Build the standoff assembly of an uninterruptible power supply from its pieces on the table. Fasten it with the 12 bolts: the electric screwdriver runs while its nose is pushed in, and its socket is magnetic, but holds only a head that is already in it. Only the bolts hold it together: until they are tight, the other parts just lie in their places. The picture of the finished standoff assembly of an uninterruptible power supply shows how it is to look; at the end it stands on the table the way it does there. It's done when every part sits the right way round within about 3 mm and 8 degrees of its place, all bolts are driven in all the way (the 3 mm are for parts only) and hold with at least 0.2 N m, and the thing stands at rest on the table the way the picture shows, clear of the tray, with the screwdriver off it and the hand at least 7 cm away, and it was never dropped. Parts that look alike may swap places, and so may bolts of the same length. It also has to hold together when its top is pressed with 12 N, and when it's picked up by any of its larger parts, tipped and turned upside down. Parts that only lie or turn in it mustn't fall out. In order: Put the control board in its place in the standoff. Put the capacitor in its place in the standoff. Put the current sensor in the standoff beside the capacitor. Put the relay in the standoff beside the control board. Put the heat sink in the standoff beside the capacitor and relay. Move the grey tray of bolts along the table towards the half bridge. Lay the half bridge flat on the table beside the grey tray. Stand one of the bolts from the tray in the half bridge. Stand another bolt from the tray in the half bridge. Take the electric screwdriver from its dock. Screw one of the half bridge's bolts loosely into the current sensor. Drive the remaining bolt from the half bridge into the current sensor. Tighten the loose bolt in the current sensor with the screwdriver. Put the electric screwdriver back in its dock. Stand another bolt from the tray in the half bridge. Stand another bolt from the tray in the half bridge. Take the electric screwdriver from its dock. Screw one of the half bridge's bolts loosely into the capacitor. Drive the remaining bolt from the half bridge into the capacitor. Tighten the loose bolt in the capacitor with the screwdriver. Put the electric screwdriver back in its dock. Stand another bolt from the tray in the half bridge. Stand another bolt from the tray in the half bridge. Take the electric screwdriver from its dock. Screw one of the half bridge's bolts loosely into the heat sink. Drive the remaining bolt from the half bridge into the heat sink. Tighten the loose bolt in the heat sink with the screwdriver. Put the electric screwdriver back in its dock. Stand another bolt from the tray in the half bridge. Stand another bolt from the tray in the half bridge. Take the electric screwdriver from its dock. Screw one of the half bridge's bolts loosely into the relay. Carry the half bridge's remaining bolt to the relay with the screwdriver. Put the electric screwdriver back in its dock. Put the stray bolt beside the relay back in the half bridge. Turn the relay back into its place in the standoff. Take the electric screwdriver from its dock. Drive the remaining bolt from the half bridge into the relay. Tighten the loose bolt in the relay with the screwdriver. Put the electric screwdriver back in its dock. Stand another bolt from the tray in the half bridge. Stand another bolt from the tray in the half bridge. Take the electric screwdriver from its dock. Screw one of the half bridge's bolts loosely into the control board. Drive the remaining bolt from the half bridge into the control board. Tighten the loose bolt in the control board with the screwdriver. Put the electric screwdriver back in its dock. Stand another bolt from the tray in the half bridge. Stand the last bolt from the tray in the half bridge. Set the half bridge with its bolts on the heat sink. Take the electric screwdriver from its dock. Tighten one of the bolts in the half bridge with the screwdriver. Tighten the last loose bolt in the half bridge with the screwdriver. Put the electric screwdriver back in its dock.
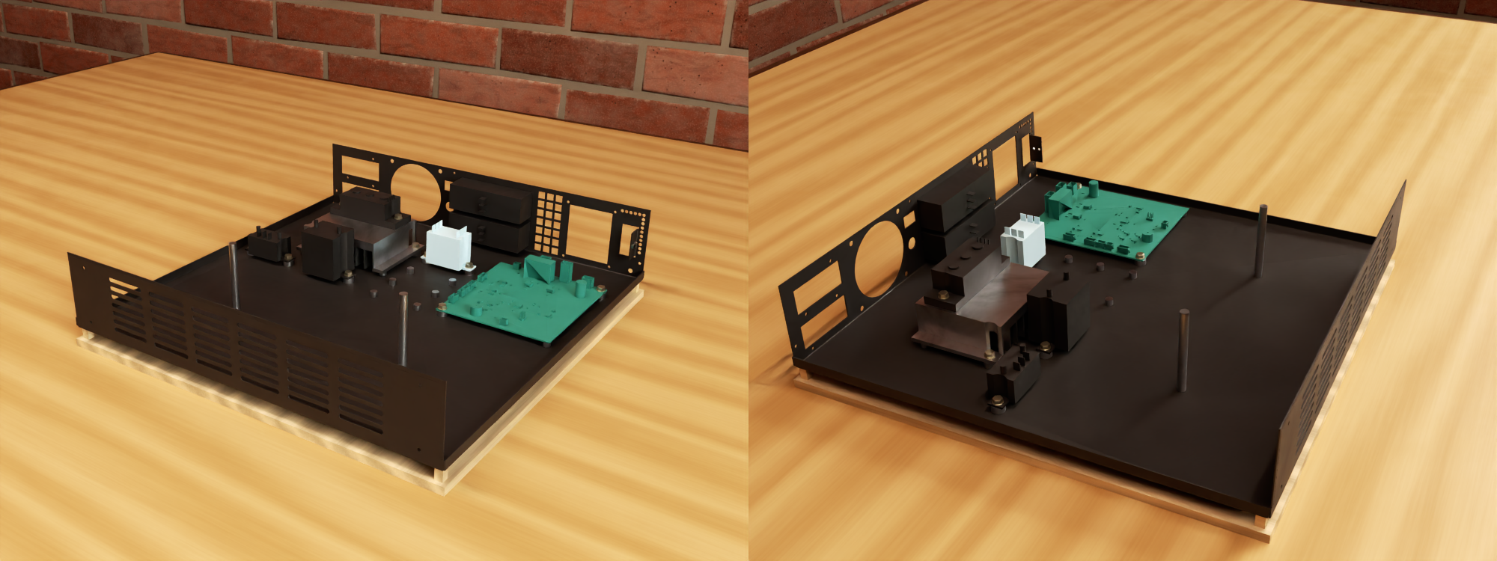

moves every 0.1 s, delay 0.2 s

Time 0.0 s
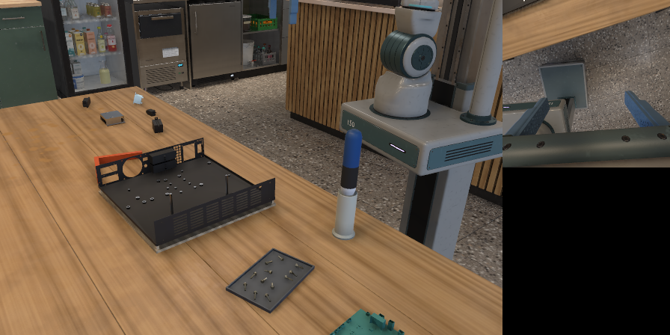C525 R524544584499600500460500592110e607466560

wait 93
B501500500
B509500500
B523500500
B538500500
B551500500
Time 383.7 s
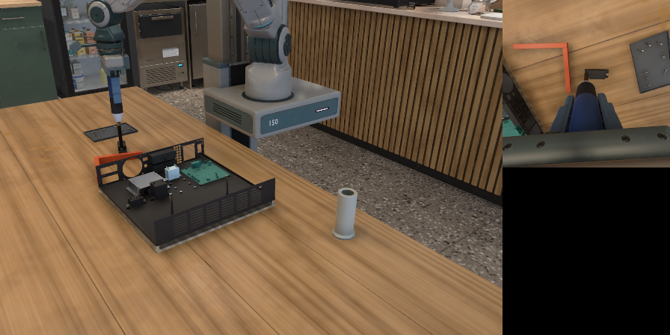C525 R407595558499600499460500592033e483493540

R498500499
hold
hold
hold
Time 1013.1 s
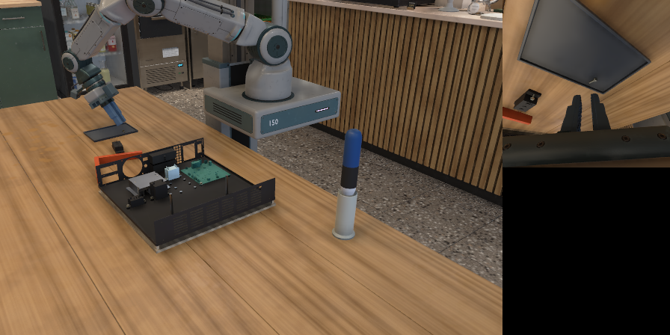C525 R399625595551585488522501598013e432526570

R500497504493528489500
R499498504492527489500
R499501503493523491500
R498507502494517494500
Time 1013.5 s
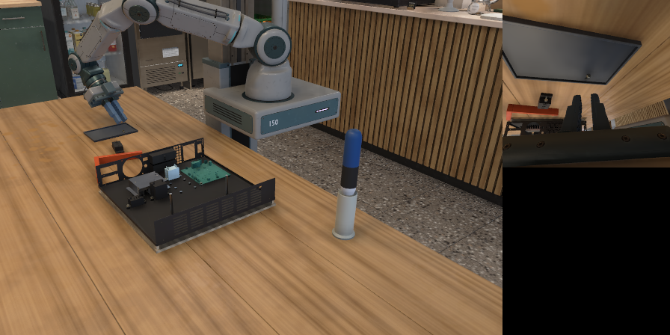C525 R399624597555572457561500579013e427532582

R499511501496510497500
R500512501
R500508500
hold
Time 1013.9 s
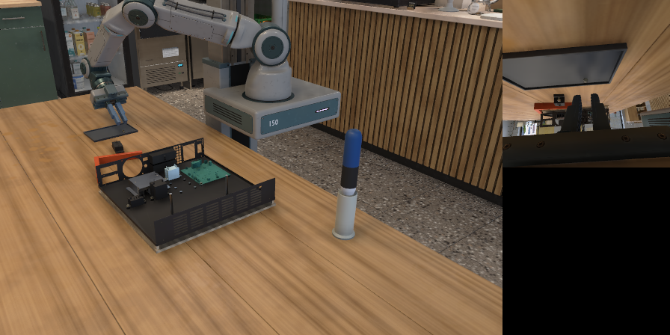C525 R399626598549563439578499562013e425536591

hold
hold
hold
hold
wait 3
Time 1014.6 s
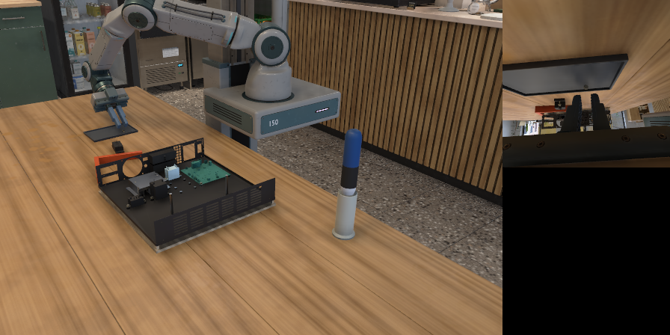C525 R399629598548562438579500561013e424537591

R500501500500500500503
R500502500500502500500
R501504500500504500494
R501505500500506500500
R501506499500506500500
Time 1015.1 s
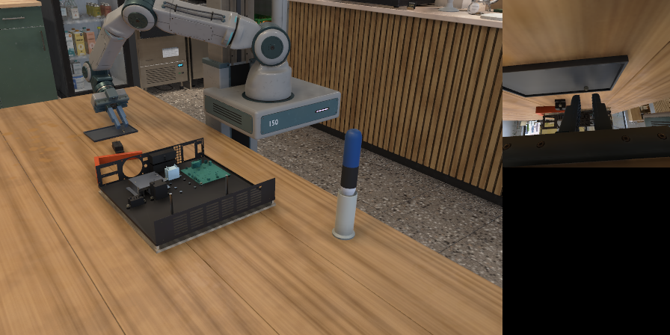C525 R399629598547562437580500560016e424538591

R500506499
R501506500
R500505500
R500503500
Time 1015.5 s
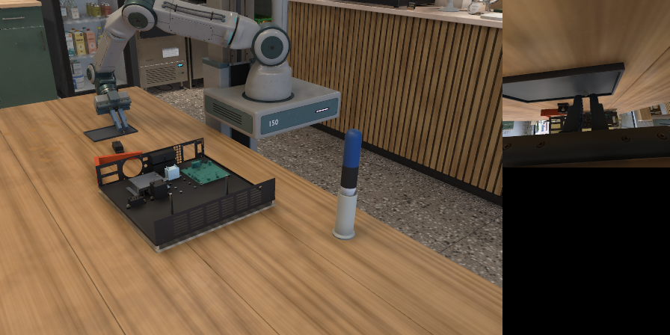C525 R399632597543562434584500555010e424538592

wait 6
R500502500
R500500501
R500499501
hold
hold
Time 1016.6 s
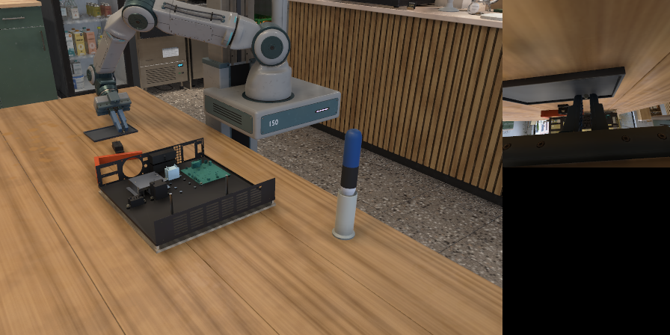C525 R399632598543562434584500555010e424539593

R500500500500500500490
hold
hold
hold
